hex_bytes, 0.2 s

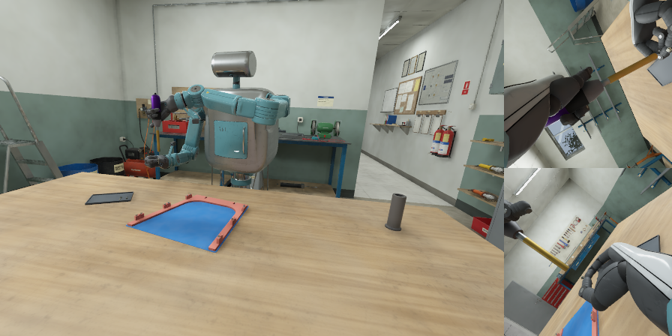R -370 211 908, 56 -14 -81, -82 1 -57, 0, tips 18 40 106, 19 52 108, 7 45 62. L -406 38 874, -59 37 -72, 76 -4 -65, 0, tips 65 -96 79, 21 -30 76, 5 -27 63. Base. Camera 353, 1 24 97, 100 -4 0

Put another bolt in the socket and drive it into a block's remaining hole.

8167CA80E811865801FFF800800800800800800800800800800800800800800800FEB800800800800800800800800800800800800
